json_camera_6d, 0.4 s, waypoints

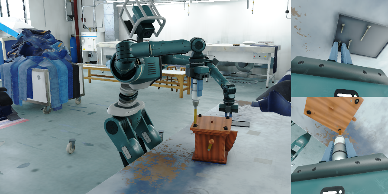R 224 -19 1333, 3 97 25, 43 21 -88, 31. L 509 157 1876, 2 97 24, 94 6 -32, 11. Base. Camera 623, -2 -97 -24
{"right": {"position": [0.224, -0.019, 1.333], "rotation": [0.904, -0.134, 0.406, 0.427, 0.211, -0.880], "gripper": 0.031}, "left": {"position": [0.509, 0.157, 1.876], "rotation": [0.329, -0.231, 0.916, 0.944, 0.064, -0.323], "gripper": 0.011}, "base": [0.000, 0.000, 0.000]}

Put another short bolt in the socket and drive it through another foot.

{"right": {"position": [0.224, -0.020, 1.333], "rotation": [0.904, -0.134, 0.406, 0.426, 0.211, -0.880], "gripper": 0.000}, "left": {"position": [0.509, 0.158, 1.877], "rotation": [0.329, -0.231, 0.916, 0.944, 0.065, -0.323], "gripper": 0.002}, "base": [0.000, 0.000, 0.000]}
